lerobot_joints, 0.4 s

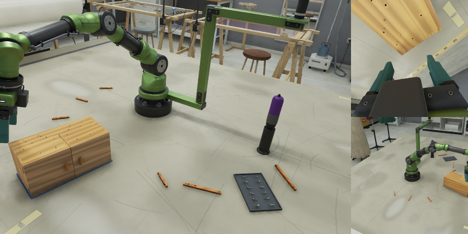R joints 10 49 18 50 -49 88 -157, 594 -58 938, 17 -16 -97, 68 73 0, 77. Camera 879 607 1348, -75 -42 -51, -52 85 6
{"j1.pos": 10.2, "j2.pos": 48.6, "j3.pos": 17.9, "j4.pos": 50.0, "j5.pos": -49.5, "j6.pos": 88.4, "j7.pos": -157.3, "grip.pos": 82}

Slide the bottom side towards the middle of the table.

{"j1.pos": 11.1, "j2.pos": 55.2, "j3.pos": 23.5, "j4.pos": 44.5, "j5.pos": -50.9, "j6.pos": 83.1, "j7.pos": -172.6, "grip.pos": 82}
